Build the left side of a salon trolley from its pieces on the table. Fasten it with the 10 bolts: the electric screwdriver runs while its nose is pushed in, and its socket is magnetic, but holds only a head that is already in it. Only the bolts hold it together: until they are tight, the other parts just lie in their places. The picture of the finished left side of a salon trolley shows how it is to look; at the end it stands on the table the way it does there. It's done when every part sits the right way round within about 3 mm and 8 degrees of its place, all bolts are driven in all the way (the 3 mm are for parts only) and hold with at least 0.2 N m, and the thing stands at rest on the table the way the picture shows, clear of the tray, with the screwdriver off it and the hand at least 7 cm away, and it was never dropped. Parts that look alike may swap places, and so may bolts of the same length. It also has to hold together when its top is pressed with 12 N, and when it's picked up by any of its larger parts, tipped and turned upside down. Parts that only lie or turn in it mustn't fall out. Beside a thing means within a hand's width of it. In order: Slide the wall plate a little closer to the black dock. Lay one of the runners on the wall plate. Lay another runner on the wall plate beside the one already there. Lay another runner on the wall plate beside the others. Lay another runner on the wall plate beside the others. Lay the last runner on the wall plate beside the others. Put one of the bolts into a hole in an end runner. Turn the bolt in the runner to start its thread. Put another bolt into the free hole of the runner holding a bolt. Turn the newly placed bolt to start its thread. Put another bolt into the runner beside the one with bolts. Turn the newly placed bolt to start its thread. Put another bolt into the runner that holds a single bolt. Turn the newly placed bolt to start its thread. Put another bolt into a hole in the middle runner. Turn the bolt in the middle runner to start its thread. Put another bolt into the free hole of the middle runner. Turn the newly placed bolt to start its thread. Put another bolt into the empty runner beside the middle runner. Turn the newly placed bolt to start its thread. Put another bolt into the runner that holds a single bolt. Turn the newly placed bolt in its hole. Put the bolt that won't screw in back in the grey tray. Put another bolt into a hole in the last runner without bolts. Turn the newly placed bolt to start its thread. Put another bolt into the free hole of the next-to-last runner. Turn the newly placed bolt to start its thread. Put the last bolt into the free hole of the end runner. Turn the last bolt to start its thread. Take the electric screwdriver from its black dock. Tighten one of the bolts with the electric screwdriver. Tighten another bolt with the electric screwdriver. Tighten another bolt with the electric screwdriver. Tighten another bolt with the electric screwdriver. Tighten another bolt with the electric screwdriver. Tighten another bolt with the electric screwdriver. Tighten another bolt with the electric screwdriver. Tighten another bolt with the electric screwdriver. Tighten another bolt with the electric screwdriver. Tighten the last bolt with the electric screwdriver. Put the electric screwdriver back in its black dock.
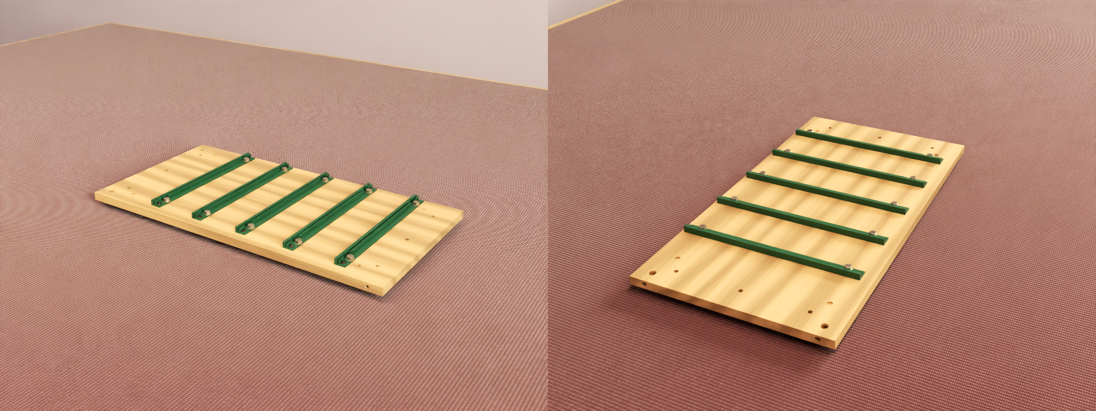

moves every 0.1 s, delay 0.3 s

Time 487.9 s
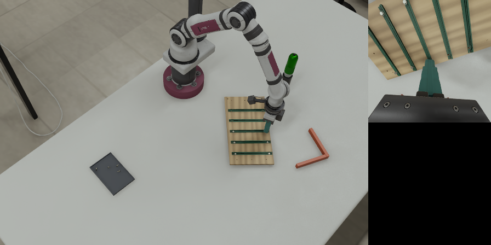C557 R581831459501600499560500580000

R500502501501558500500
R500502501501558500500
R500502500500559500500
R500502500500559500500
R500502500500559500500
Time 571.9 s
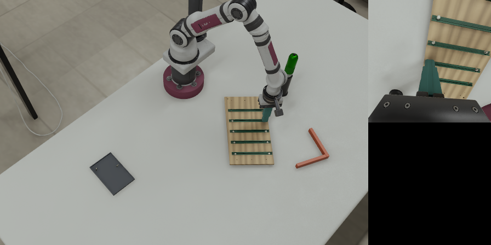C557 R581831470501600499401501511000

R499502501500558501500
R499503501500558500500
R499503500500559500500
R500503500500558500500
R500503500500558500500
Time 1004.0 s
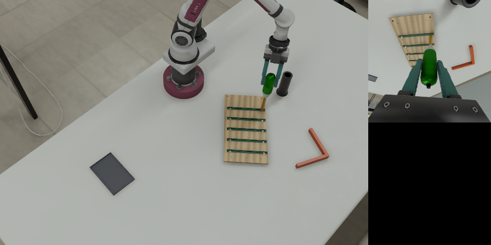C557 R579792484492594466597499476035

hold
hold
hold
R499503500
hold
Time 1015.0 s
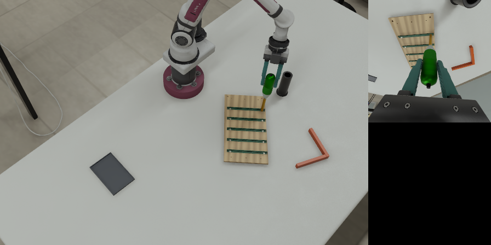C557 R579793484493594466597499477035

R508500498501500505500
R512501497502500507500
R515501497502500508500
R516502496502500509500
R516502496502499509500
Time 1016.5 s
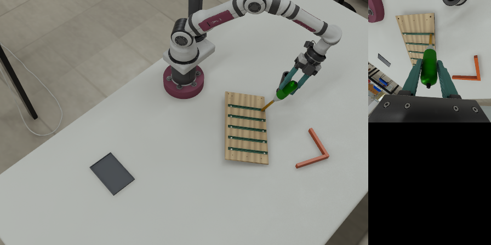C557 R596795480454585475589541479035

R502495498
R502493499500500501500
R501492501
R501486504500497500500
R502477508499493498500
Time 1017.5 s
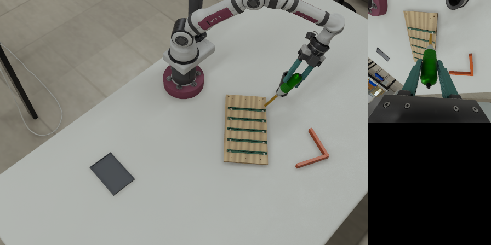C557 R597785483459586470591539487035

R503463526502474492500
R502471523503474493500
R502480521504474493500
R502489518505474493500
R502494516505475494500
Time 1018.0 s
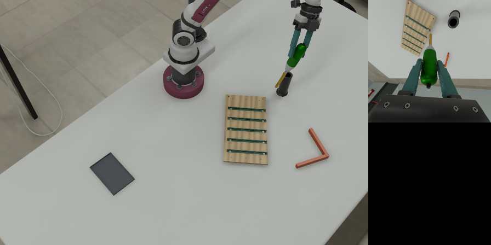C557 R600765497489590459592525529035

R502497515506475494500
R503498513506474495500
R504502510506476496500
R505508507505480496500
R504516505504485497500
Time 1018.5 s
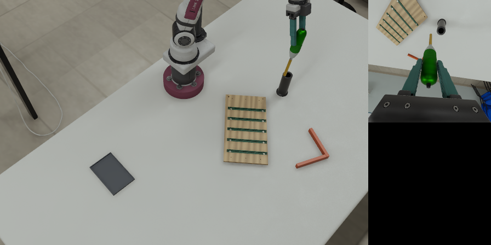C557 R601759507521593470567508574035

R502523503503491498500
R501529501501496500500
R500531499
R500531499
R499532500501500500500
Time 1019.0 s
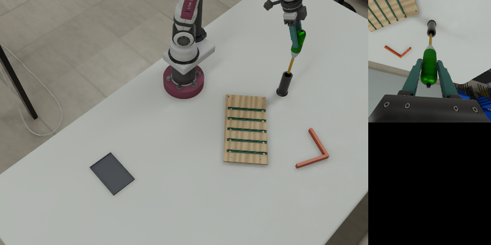C557 R603767510533593485544499590035

R499532500
R499532500
R499529500
R499525500
R499517500
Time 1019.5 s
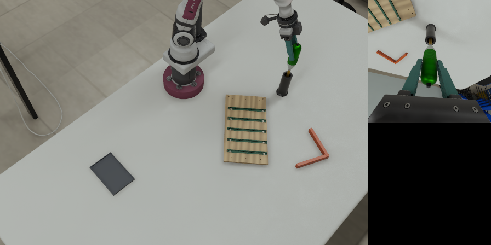C557 R603784510533593486543499590035

R499509500
R500504500
R500503500
hold
hold
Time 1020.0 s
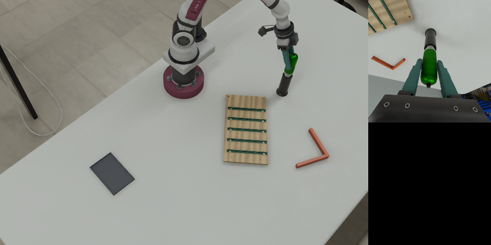C557 R603794510533593486543499590035

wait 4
R499502500500500501525
hold
R500502500
hold
R500499500
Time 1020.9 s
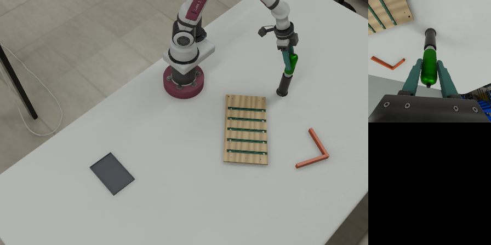C557 R603795510532594485543499590046

R499497500
R497492501
R494482503
R491473505
R488465506
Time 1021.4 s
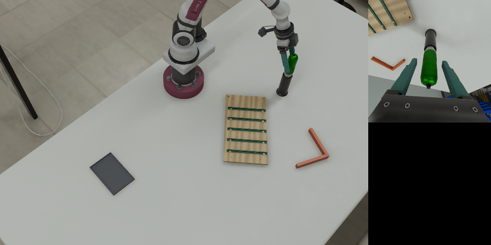C557 R603794510532594485543499590060

R487462507
R488463506500500500500
R489469505
R493480503
R497489501
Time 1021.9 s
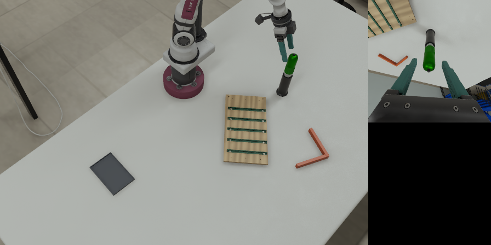C557 R597778513533593485543499590060

hold
hold
hold
hold
hold
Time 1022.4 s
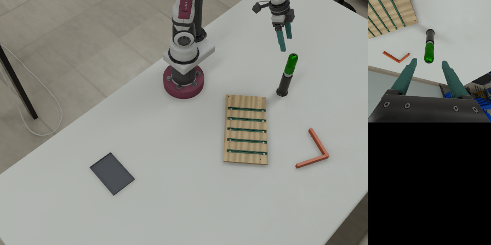C557 R595770514532593485543499590060

hold
hold
hold
hold
hold
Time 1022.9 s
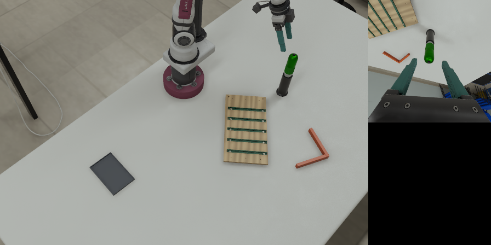C557 R595770514532593485543499590060

hold
hold
hold
hold
hold
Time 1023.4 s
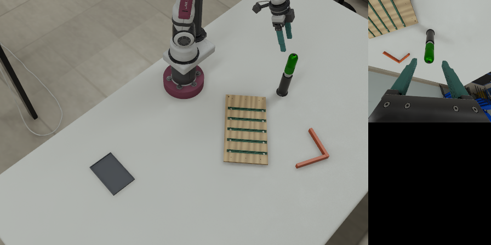C557 R595770514532593485543499590060

done
